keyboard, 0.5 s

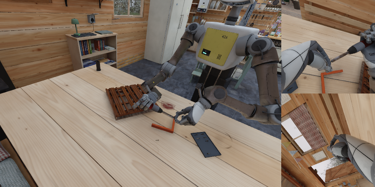R 63 335 459, 9 -78 -61, -65 42 -63, 0, tips 25 82 121, 25 85 103, 5 45 78, -12 38 71. L 226 475 474, -64 70 33, 26 -21 94, 0, tips 19 -45 123, 20 -56 123, 7 -48 68, -11 -47 61. Base. Camera 605, 5 57 82, 100 -9 0

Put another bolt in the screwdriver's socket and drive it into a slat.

L> f1 w2 i8 q2 l3
